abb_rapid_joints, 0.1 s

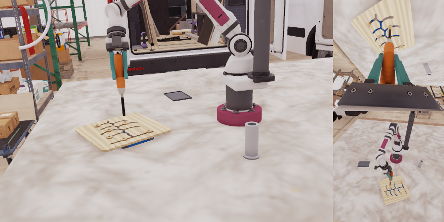R joints 15 32 84 1 83 -136, 440 -14 210, 3 41 -91, -100 6 -1, 31. Camera 439 1155 443, -13 -94 -31, -99 15 -6
MoveAbsJ [14.7,31.8,84.4,1.2,83.3,-135.6], vmax, fine, tool0;
g_MoveTo 31.1;

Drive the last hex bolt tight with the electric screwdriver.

MoveAbsJ [14.7,31.9,84.3,1.2,83.3,-135.5], vmax, fine, tool0;
g_MoveTo 0.0;
